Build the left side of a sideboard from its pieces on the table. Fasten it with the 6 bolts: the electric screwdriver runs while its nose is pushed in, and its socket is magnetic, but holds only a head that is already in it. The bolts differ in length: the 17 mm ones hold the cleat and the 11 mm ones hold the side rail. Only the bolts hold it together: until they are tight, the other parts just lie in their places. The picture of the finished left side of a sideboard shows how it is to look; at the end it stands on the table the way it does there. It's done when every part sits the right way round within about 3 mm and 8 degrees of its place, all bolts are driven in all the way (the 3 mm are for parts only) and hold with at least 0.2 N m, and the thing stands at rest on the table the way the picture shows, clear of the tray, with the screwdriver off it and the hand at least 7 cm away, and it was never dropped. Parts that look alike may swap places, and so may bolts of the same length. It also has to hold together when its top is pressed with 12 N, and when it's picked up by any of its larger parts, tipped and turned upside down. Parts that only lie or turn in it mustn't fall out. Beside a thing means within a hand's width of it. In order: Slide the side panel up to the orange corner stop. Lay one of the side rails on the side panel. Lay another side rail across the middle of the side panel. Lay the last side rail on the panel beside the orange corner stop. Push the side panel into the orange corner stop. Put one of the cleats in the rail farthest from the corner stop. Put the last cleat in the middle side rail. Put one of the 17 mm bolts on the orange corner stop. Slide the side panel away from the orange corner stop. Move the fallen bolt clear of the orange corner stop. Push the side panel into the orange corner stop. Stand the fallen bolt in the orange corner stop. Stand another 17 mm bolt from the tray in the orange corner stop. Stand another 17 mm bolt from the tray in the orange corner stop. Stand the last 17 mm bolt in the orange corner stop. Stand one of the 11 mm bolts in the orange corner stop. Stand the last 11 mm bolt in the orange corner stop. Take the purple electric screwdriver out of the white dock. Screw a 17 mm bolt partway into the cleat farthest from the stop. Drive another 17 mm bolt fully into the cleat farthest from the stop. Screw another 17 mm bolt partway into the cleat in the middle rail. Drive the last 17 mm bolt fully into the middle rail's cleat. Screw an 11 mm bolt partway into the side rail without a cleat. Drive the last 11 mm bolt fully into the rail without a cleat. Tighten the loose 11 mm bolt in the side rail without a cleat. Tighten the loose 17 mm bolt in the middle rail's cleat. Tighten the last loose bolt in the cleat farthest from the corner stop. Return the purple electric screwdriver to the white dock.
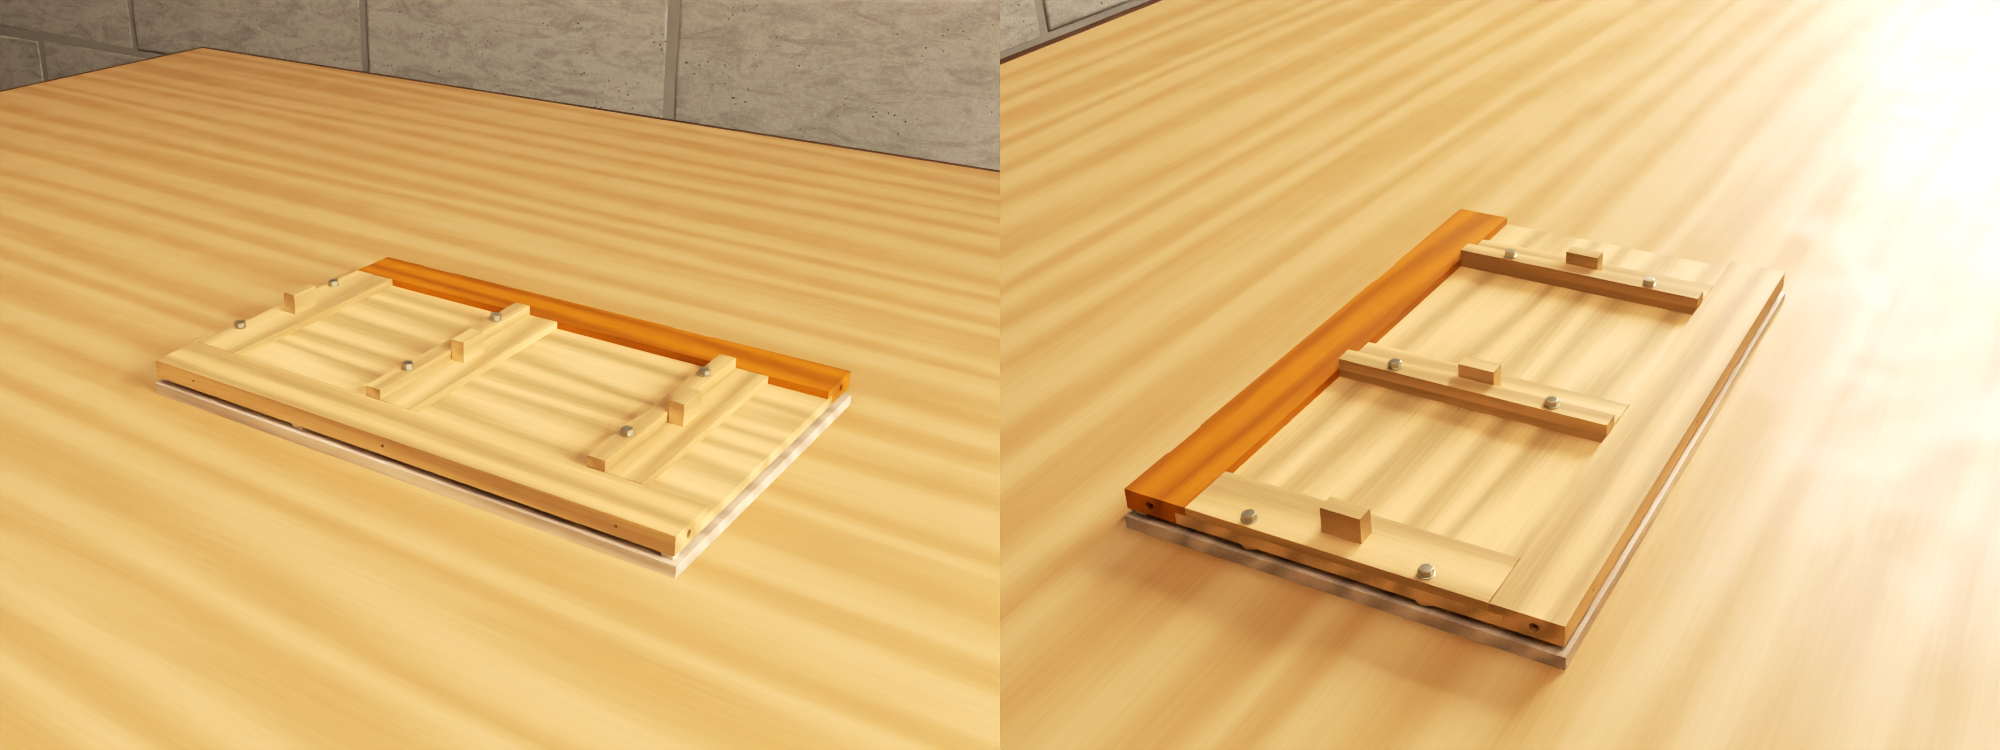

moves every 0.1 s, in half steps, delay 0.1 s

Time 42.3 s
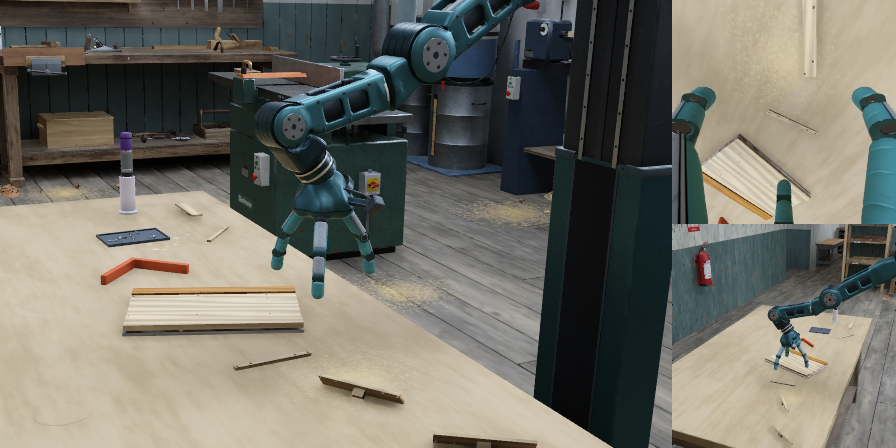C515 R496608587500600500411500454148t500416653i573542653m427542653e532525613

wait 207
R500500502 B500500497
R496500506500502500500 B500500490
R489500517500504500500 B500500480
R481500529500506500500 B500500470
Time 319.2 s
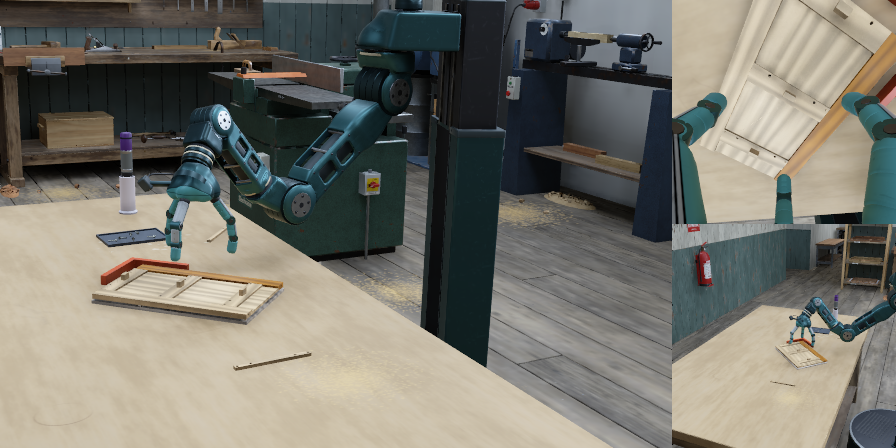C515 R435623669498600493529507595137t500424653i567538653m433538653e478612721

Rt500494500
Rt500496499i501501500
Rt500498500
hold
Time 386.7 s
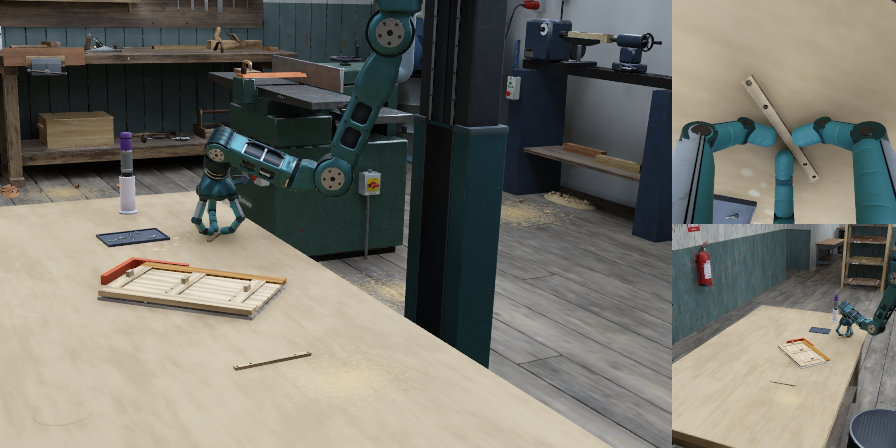C515 R432648779500600500531500405017t500483635i515508635m485509635e502605759

Rt500505498i494496497m506496497
hold
hold
hold
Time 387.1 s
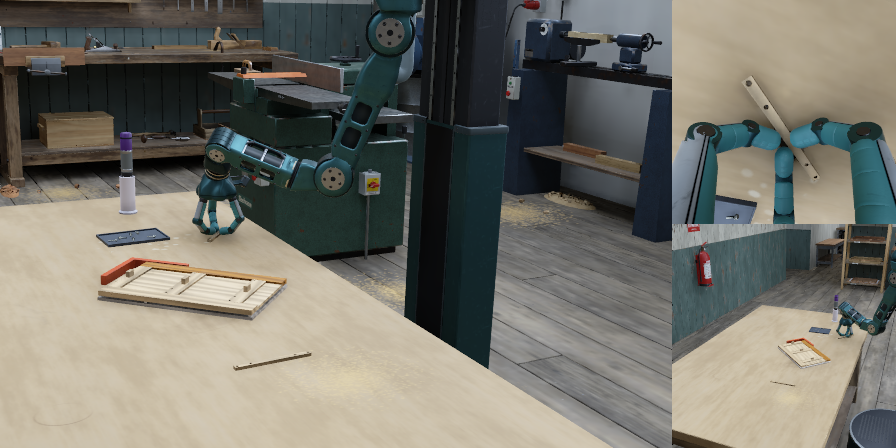C515 R432648779500600500530500405011t500487634i514508635m489506633e502605759

Rt500503499i492495496m505497498
hold
Rt500503499
hold
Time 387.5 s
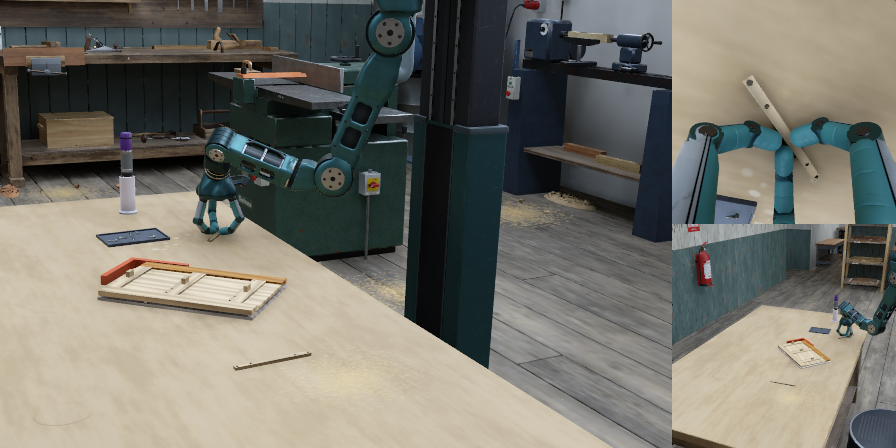C515 R432648779500600500530500405009t500489634i514508636m490506633e502605759

Ri491495494
hold
hold
hold
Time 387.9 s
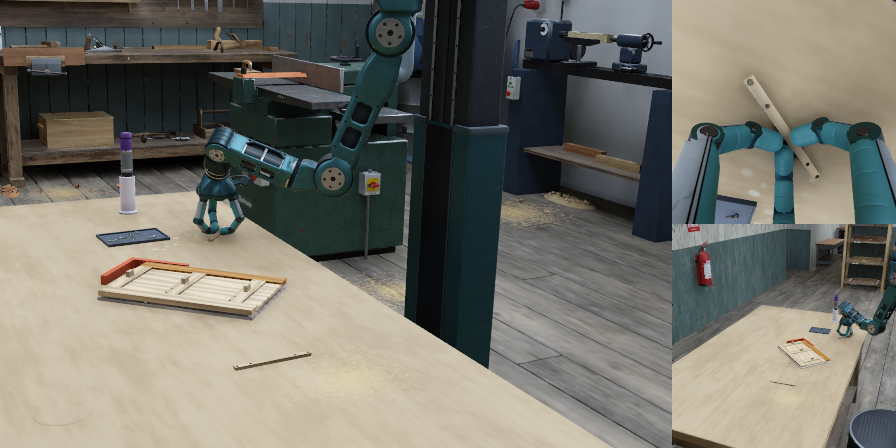C515 R432648779500600500530500405007t500490633i514508636m492505632e502605759

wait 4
R500502500
R500500500
R500498500
hold
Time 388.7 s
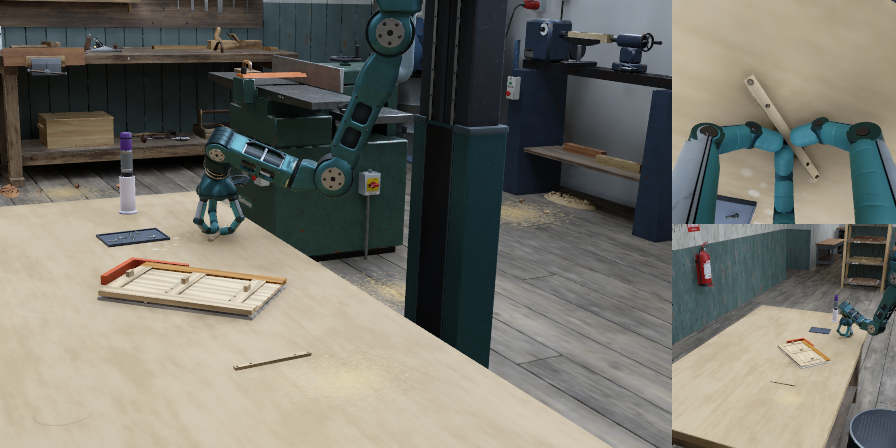C515 R432648779500600500530500405007t500490633i514508637m492505632e502605759

R500500500502500502500
R504504500502500506500
R508504498502500510500
R510506498503500514500
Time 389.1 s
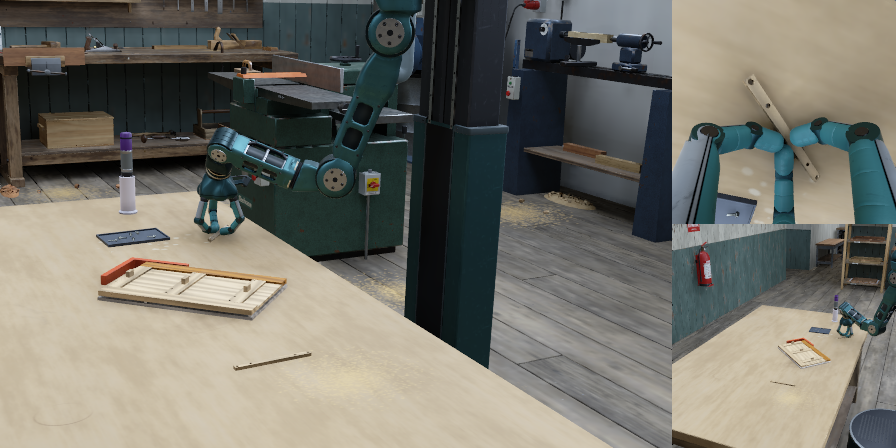C515 R432648779497600501530502405006t500490632i513508637m493504631e503605758

R512506497503500516500
R516506495503500516500
R516506495503500516500
R514506495503500516500m500500501
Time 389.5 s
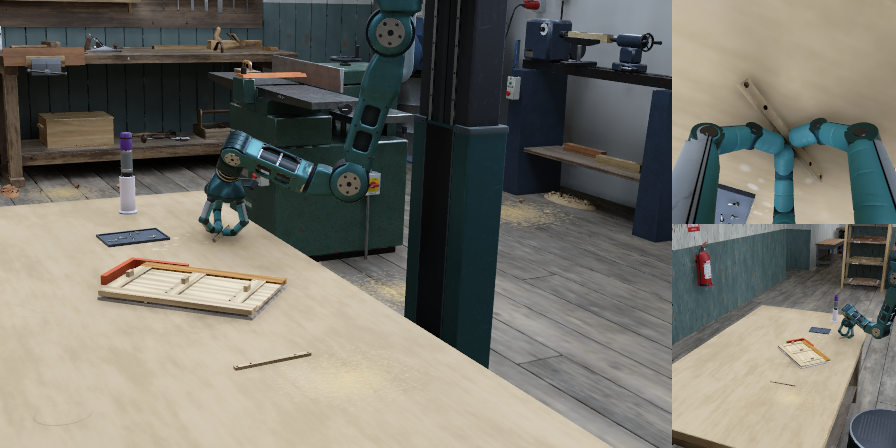C515 R434648779485599503530508405004t500491631i513507637m494504630e511607758

R510506498502500510500t500501502i491495493m501499501
Ri492496494m500500502
Rt500499504i496498496m497502504
hold
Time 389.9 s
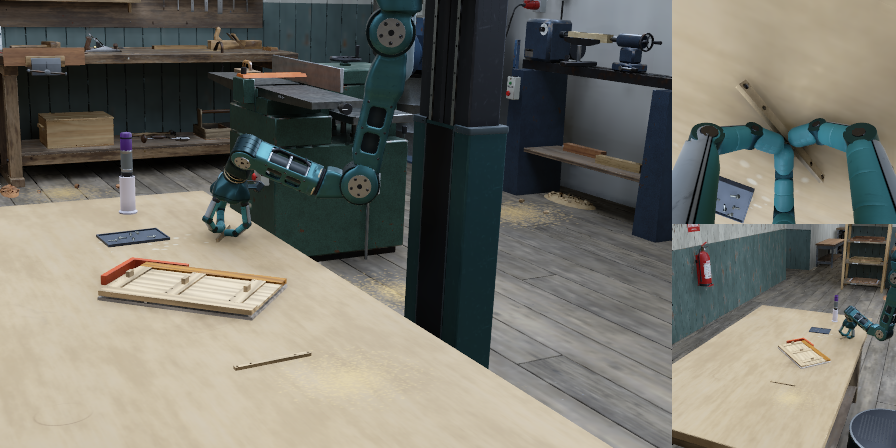C515 R435648778479598505529511405003t500491631i512507638m494504631e516608757

Rm498501503
Ri495497495
Rt500500503i494496495m499500502
hold
Rt500498503i495497495m498501502
R506506498t500495504i499499497m495503504
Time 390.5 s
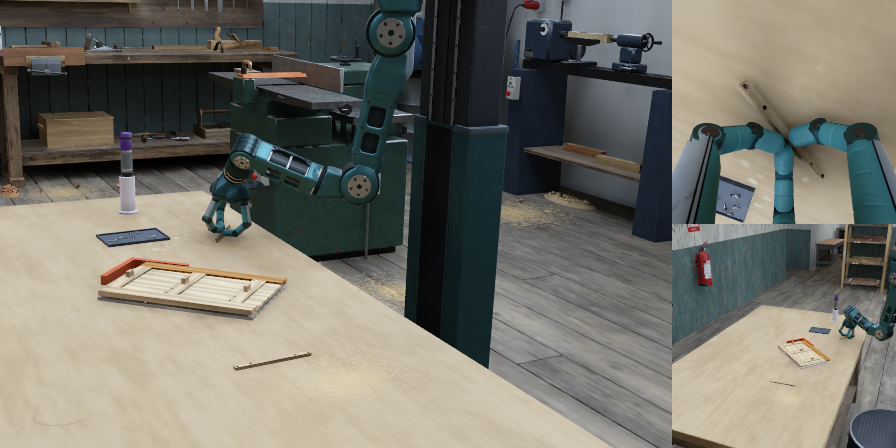C515 R435647778479598505529511405004t500491632i513507638m493504632e516608757

Rt500488505i505503499m489506505
R504504500t500487505i506504498m488507505
Rt500487505i506503499m489506504
Rt500490504i503502500m495503501
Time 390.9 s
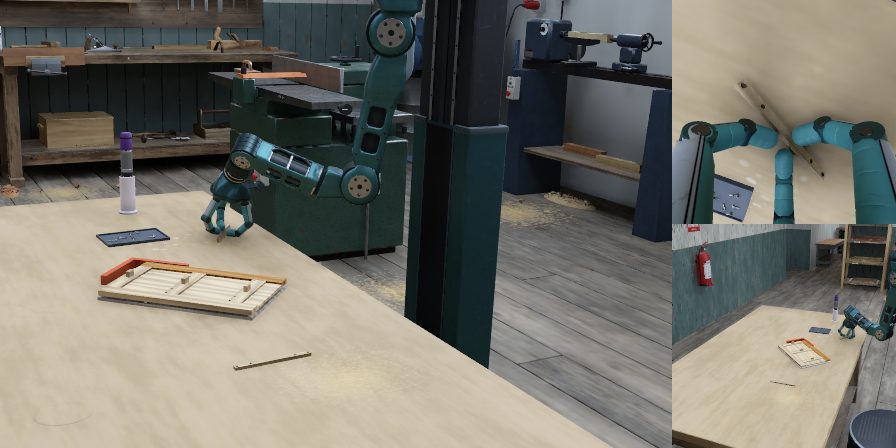C515 R435647778479598505529511405021t500482634i517510636m484509636e516608757

Rm499501500
Rt500501500i500500501
hold
Rt500504499
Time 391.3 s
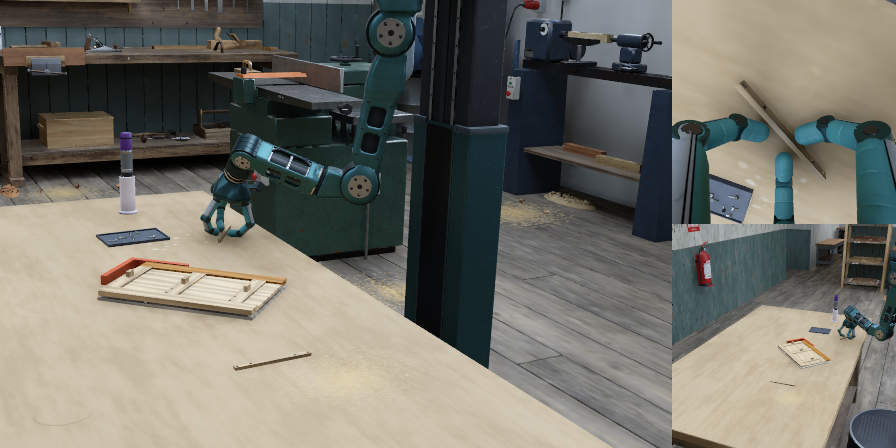C515 R436648778480598505529511405028t500476637i518510636m481511637e517608757

R500500500
R500496500i501501501
R500486500
R502474498500500498500
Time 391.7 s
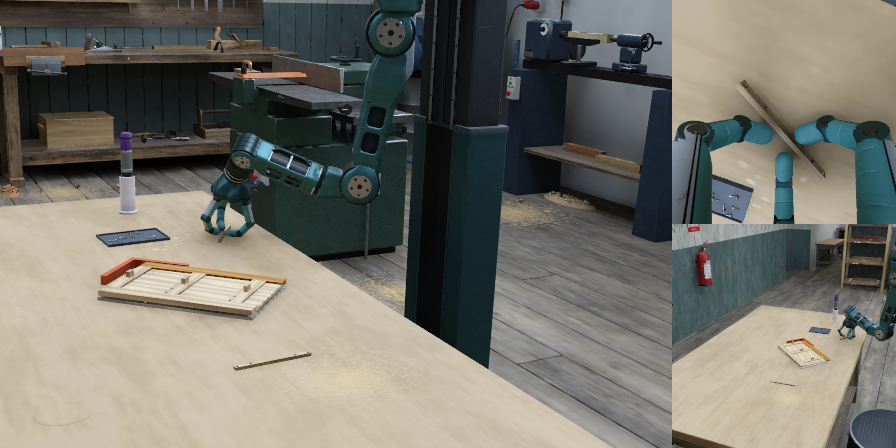C515 R436647778480598505529511405026t500479636i518511637m481511637e517608757

R512462495498500492500
R524456491495500486500
R531450488495502480500
R535448486495502476500
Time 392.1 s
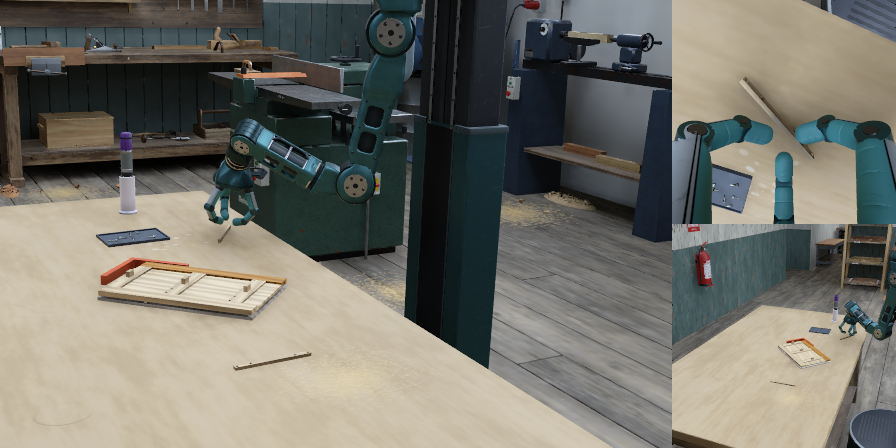C515 R439639777486599503530507405027t500479636i519511637m481511637e514608757

R529456489495500478500
R520468491497500484500
R510484496
hold
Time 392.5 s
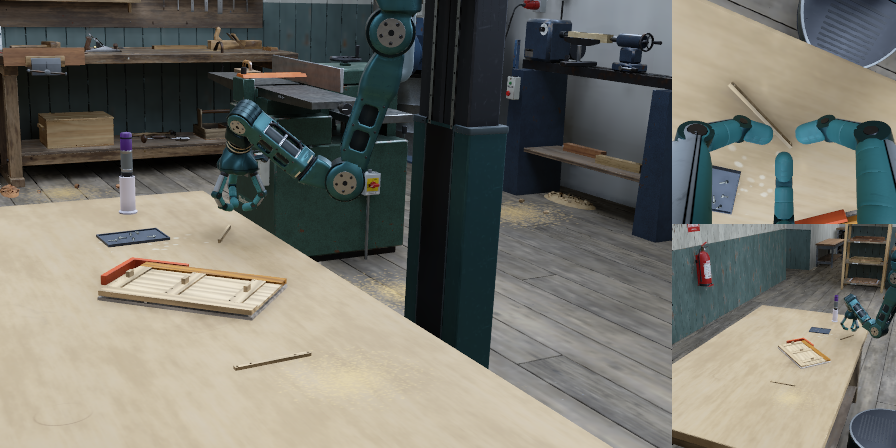C515 R445631775499600500529501404027t500479636i519511637m481511637e508607757

R502500500
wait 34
Rt500499500
R492510502500496498500t500497500i502501500m498501500
R480528509500492498500t500499500i501500500m500500499
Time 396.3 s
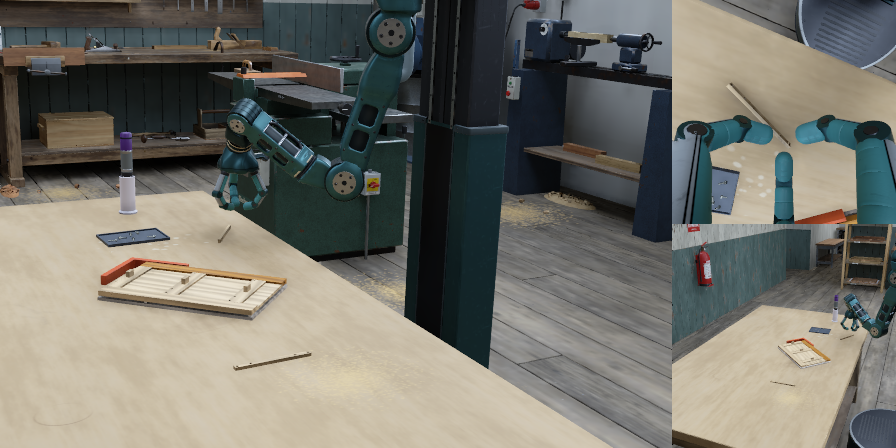C515 R445631775500600500530501404027t500478636i519511637m481511637e508606757

R469548514500486500500t500494500i505503500m495503500
R461564516500480500500t500494500i505503500m495503500
R467560514500482500500
R480544507498490502500
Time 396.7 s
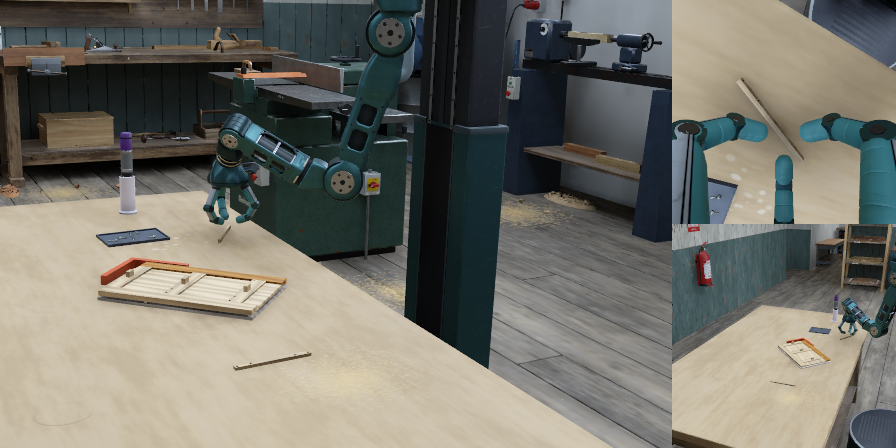C515 R439642777501600500540500408038t500472637i523513637m477514636e507606758

R492530502
R500524500500498502500
R502516500
R502510500
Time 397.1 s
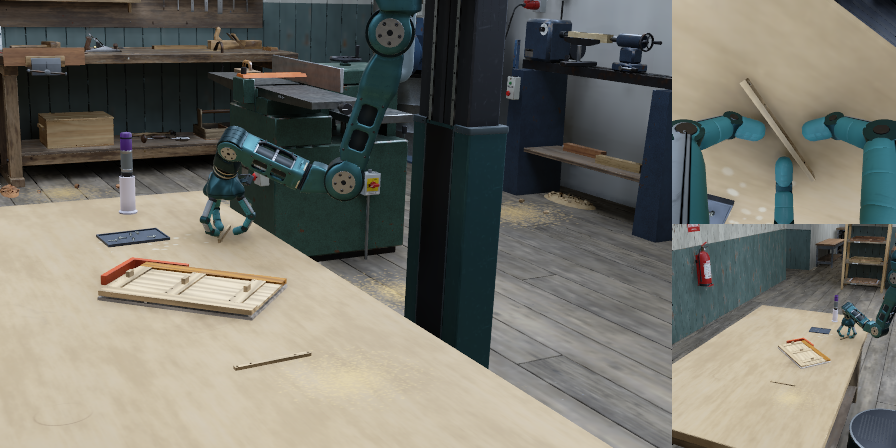C515 R437648778500600500543500410041t500471637i525514637m475514636e508607758

R502502500
R504498500
R506498500
R506496498
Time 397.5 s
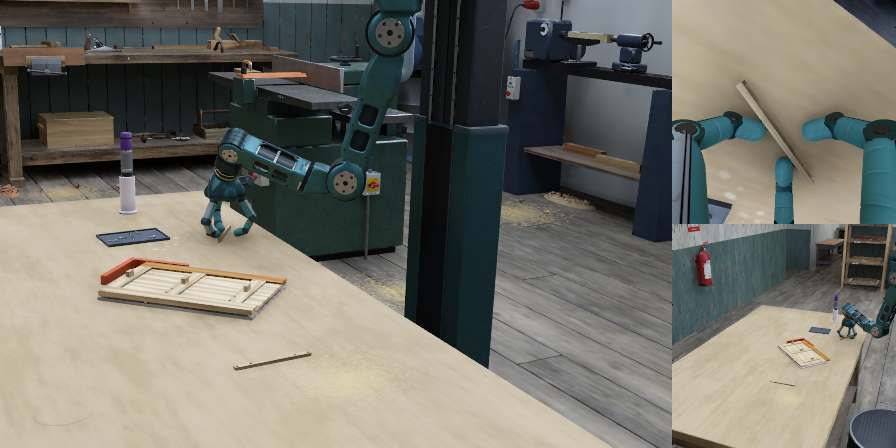C515 R438648778500600500543500410041t500471637i525514637m475514636e509607758

R506496498
R506496500
R508498500
R508498500
